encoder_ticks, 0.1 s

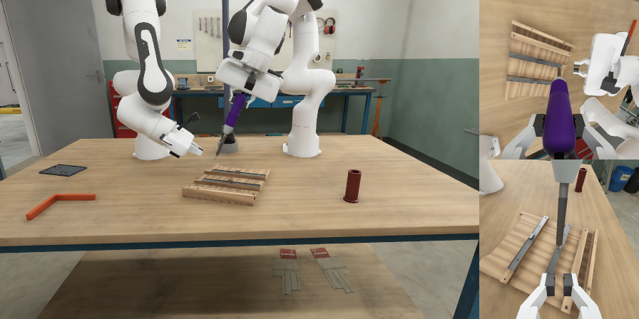R joints 9 10 11 147 94 51 24, 443 -97 901, 1 85 -53, 100 3 6, 10. L joints -8 -16 42 139 43 47 6, 442 41 1064, 0 -39 -92, 0 -92 39, 33. Camera 1343 5 1186, -94 4 -33, 4 100 0
2154,2156,2178,3716,3118,2632,2323,10,1956,1867,2531,3632,2533,2580,2119,33

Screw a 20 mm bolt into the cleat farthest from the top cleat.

2143,2136,2166,3737,3082,2630,2245,10,1933,1821,2549,3663,2487,2605,2145,0
